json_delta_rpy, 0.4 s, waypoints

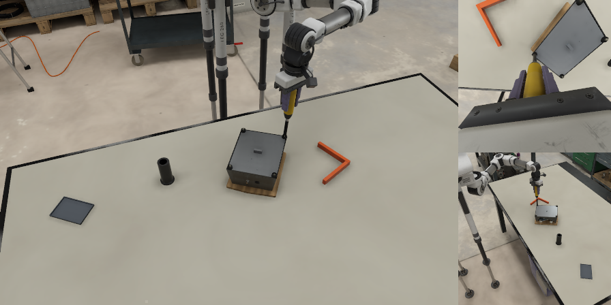R 707 -104 228, 0 -5 -100, 34 -94 4, 30. Base. Camera 1526 -526 954, -67 18 -72, 30 95 -4

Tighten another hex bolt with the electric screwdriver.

{"arm": {"position": {"x": 0.7, "y": -7.1, "z": 1.1}, "rotation": {"roll": 2.7, "pitch": 0.3, "yaw": 0.0}, "grip": 0.18}, "base": {"forward": 0.0, "left": -0.1, "turn_left": 0.0}}
